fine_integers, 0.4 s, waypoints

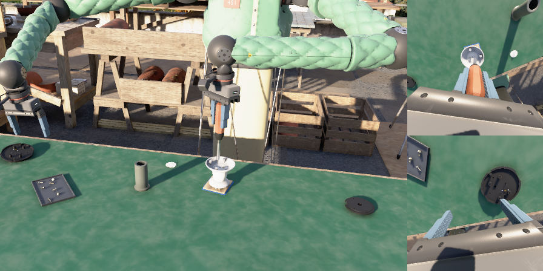R 675 -644 103, -11 10 -99, -10 -99 -9, 110. L 698 -1 218, 0 0 -100, -64 -77 0, 29. Base. Camera 1753 144 668, -89 -16 -42, -19 98 3
67466,-64377,10272,-30368,1372,1742,10951,69821,-51,21830,29546,-10611,96,2863,0,0,0

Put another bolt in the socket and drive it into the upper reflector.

66832,-71313,8674,-31289,5,145,10951,69847,-90,21924,29548,-10610,106,0,1,3,0
